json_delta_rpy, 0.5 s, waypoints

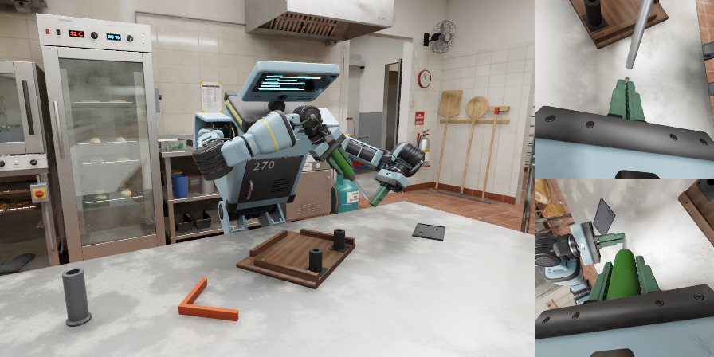R 485 48 253, 11 63 -77, -5 -77 -64, 34. L 503 170 121, -13 -65 -75, -98 18 1, 2. Base. Camera 1323 -665 421, -87 45 -19, 46 89 -1

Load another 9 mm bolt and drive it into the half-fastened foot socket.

{"right": {"position": {"x": 0.0, "y": -0.1, "z": 0.8}, "rotation": {"roll": 0.0, "pitch": 0.1, "yaw": -0.1}, "grip": 0.21}, "left": {"position": {"x": -0.9, "y": -6.9, "z": 7.5}, "rotation": {"roll": 0.2, "pitch": -0.1, "yaw": -0.2}, "grip": 0.03}, "base": {"forward": 0.0, "left": -0.2, "turn_left": 0.0}}
